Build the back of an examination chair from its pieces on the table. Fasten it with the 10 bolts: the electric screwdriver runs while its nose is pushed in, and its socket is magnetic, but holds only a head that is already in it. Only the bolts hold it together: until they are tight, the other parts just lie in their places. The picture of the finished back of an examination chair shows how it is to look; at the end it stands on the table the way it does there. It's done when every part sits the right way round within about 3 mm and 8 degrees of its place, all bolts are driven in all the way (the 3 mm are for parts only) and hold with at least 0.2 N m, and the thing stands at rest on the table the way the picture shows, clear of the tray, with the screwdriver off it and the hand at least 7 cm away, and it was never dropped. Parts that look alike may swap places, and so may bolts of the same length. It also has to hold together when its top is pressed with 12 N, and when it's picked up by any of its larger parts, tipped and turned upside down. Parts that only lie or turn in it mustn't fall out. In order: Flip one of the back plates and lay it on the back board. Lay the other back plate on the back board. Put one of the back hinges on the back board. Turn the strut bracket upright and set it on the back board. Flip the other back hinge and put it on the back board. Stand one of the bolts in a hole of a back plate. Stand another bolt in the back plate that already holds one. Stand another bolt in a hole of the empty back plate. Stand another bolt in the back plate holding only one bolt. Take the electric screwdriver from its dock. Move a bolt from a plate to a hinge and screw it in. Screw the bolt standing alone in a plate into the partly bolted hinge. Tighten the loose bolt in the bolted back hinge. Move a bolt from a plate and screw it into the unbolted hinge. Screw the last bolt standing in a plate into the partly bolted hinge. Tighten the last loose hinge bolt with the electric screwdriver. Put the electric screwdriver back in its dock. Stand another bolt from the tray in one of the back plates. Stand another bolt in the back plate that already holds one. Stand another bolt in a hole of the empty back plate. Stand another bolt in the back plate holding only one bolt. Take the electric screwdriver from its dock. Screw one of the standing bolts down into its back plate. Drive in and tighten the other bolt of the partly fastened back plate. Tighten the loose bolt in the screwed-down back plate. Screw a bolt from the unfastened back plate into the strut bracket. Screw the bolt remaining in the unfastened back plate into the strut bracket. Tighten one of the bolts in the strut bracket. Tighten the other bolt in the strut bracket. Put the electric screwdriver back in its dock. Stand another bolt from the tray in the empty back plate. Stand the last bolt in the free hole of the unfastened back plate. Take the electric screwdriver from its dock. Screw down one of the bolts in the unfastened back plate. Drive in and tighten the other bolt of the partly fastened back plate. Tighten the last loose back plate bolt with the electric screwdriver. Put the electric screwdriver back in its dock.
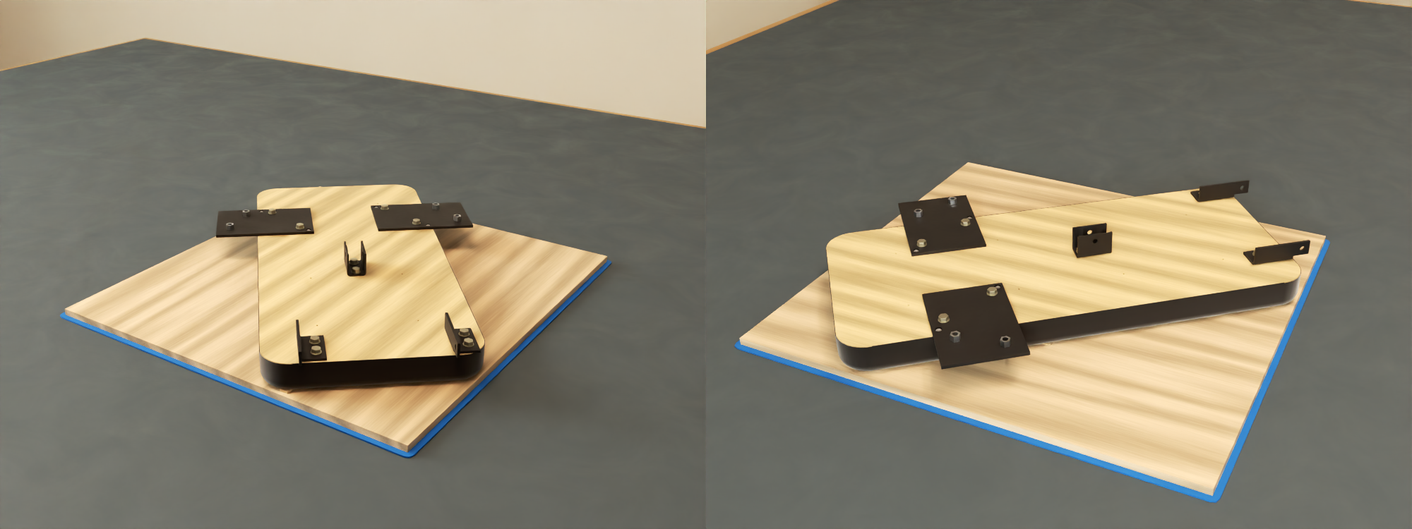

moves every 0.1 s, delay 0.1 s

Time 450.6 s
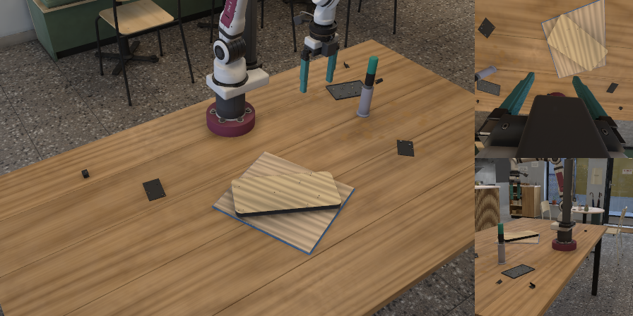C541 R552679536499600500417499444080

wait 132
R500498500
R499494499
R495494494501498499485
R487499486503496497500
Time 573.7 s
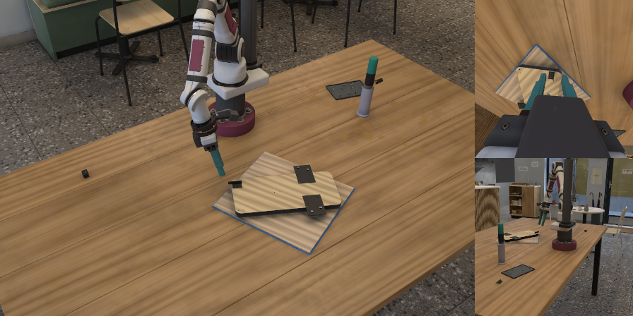C541 R488735516525597498486506599033

R452499490495496507500
R449501493494496508500
R446502496495496509500
R444502498496496510500
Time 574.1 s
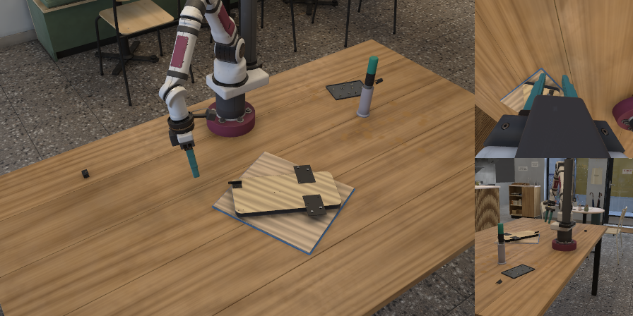C541 R468734512516598491479512597033

R444501499496496510500
R446501502496496510500
R447501506497496510500
R447501508498496510500
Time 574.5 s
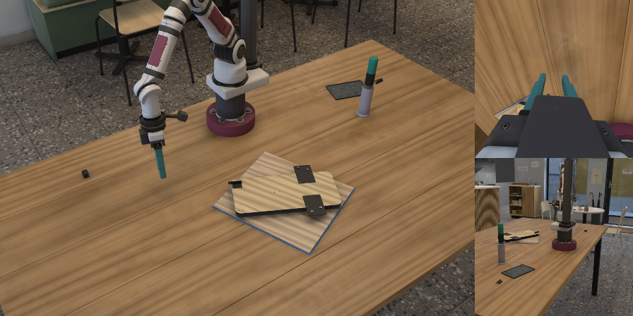C541 R445735512505599486471515595033

R448501511499496510500
R448500514500496511500
R447500516500496511500
R449501519500497510500
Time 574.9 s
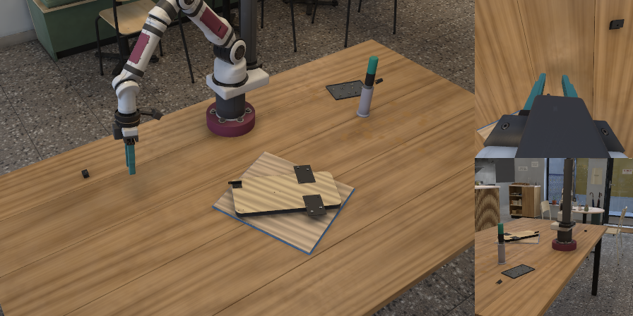C541 R425735516494598484465513593033

R450501521501497510500
R451501522502496510500
R453503523502496510500
R456505522502497509500
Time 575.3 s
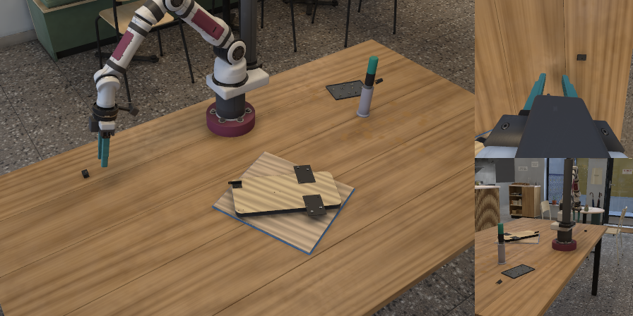C541 R400735526480597484457506590033

R465510519502498507500
R475515515502499506500
R484515509
R491513503
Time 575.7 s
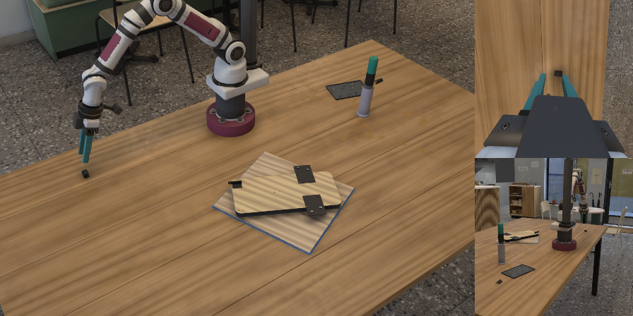C541 R385739534471595485453500588033

R496508500
R498503500500499501500
hold
hold
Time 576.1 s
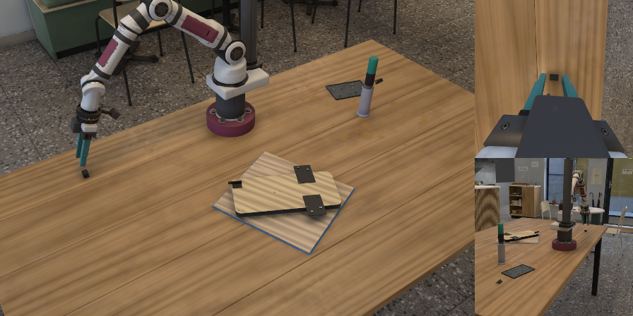C541 R382743535470594485453499588033

hold
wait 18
R502503500
R503506501
R503511503
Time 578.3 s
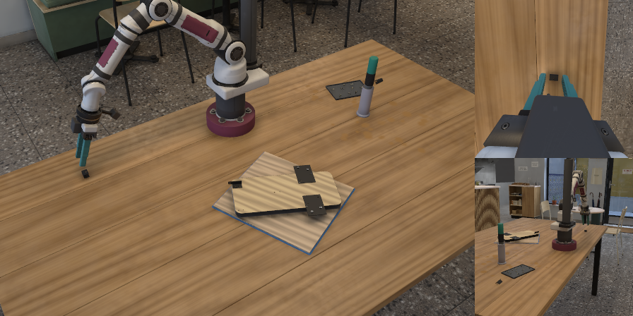C541 R382744535470594485453499588033

R504515504
R503516502
R502517501500499500500
R501516501
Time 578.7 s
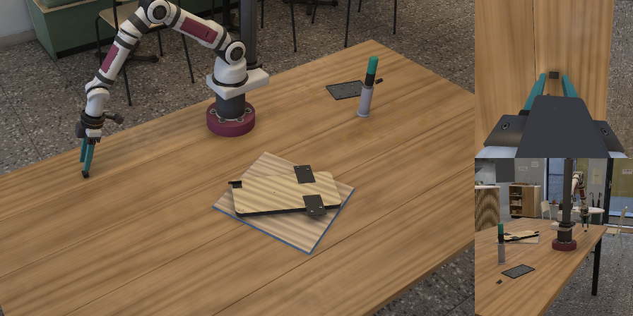C541 R384748536470594485453499588033

R499513501
R498509500
R499505499
hold
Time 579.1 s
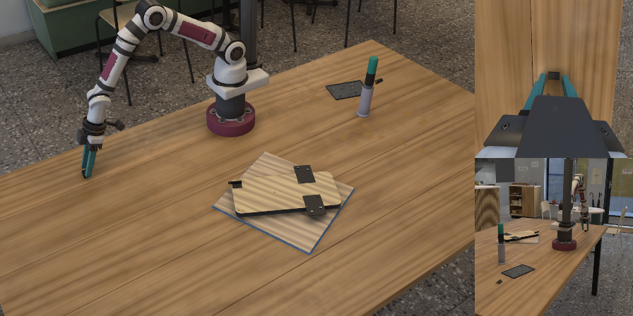C541 R384755536470594485452499588033

R500501500
R500500500500500500467
R500500500
hold
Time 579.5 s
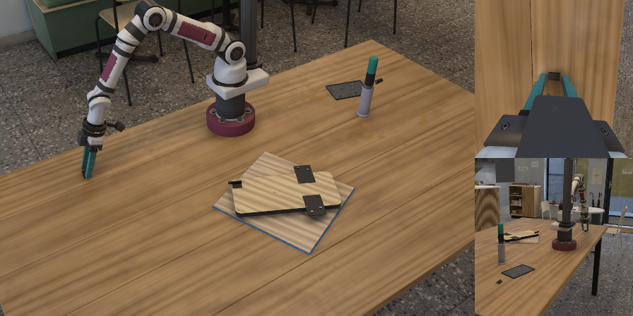C541 R384756536470594485452499588031

hold
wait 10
R500499500
R500495500
R502490501501501499500
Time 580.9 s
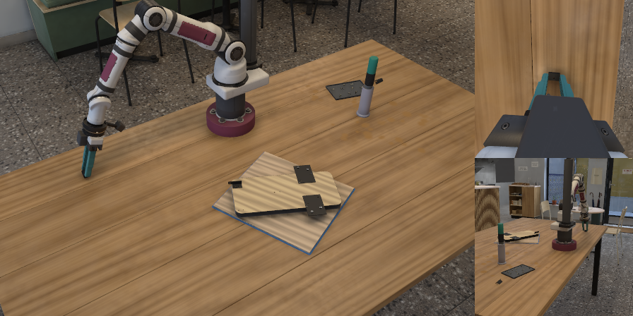C541 R384755536470594485452499588023

R508485502501503496500
R514482503501505492500
R522484504502507488500
R528487504502508485500
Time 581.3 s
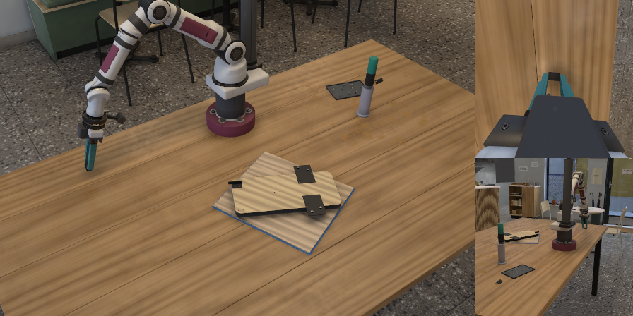C541 R387750537475596487455500590023

R531491503502509483500
R532495502502509482500
R534496500501509482500
R535497499501508482500
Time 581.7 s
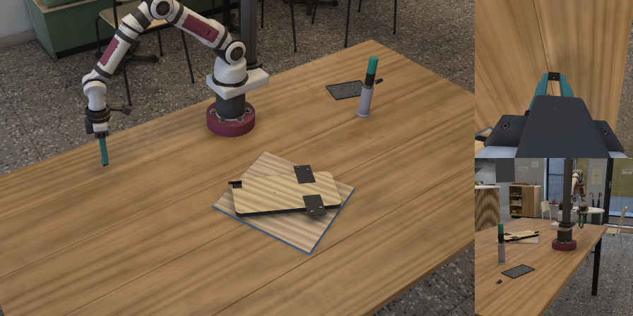C541 R402745538499600492470507595023

R535498497501508482500
R535498496501509482500
R535498495500509482500
R534499493500508482500
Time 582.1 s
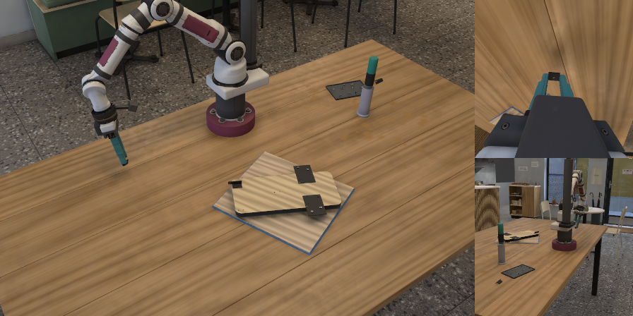C541 R417743537523597492486512598023

R533500491500508482500
R532501490500508482500
R532501490500508482500
R532501489500508482500
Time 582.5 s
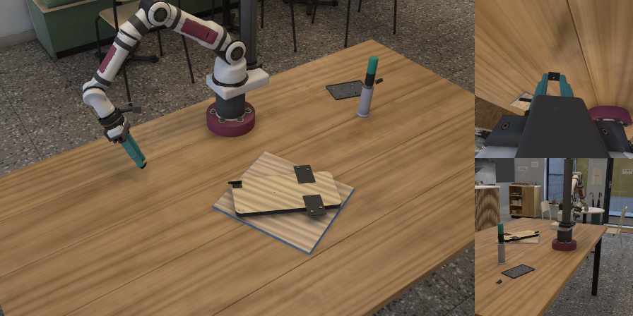C541 R431743533546588488501513599023

R531501487499508482500
R529501486499508482500
R526501487499508482500
R524501486499509482500
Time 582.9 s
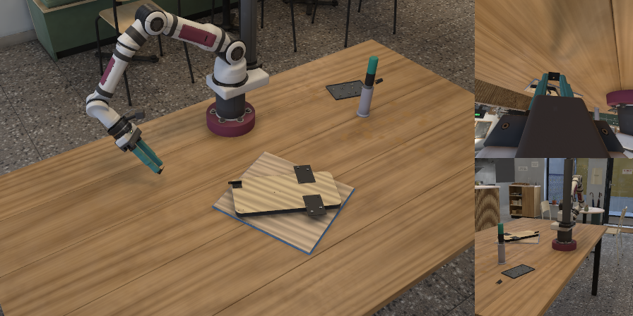C541 R443744527565573481516511598023

R522502484499509482500
R520503483498508483500
R518505482498509483500
R516507483498509483500
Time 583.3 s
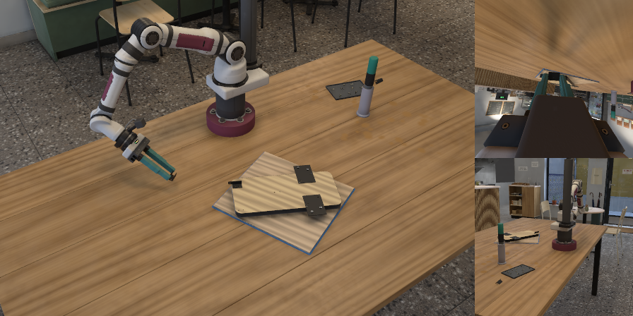C541 R452744520579554471530507595023

R513511485499508485500
R510514486499507488500
R507516490499505492500
R504516495499504495500
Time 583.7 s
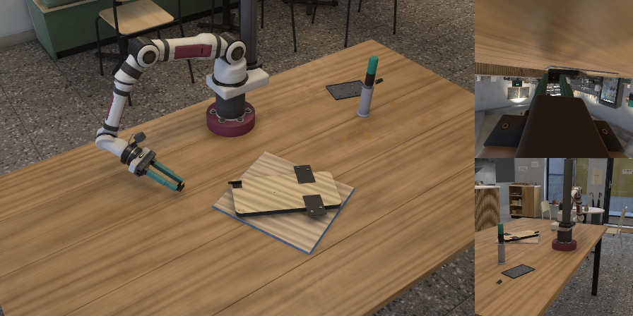C541 R458749514585537462540501592023

R502513498
R500509500
R500505501
hold
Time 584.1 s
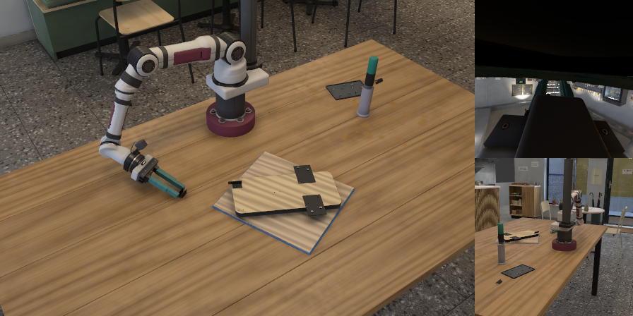C541 R458754513585534460543500590023

hold
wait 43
R500500500500500500515
R500500500500500500511
hold
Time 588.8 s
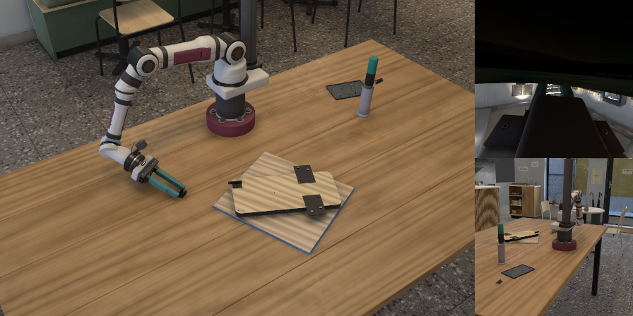C541 R458755513585534460543500590026

hold
hold
hold
hold
R496498501
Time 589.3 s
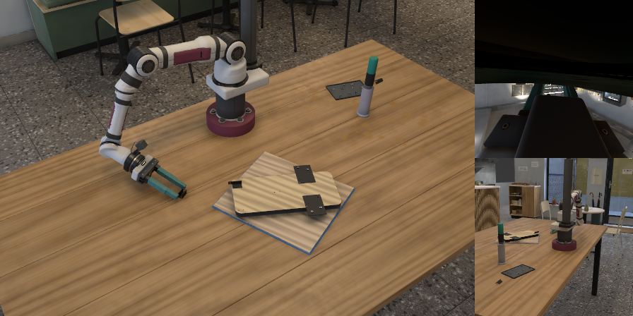C541 R458755513585534460543500590034

R492495503
R490489505500499500500
R490482506500497502490
R497481505499493505500
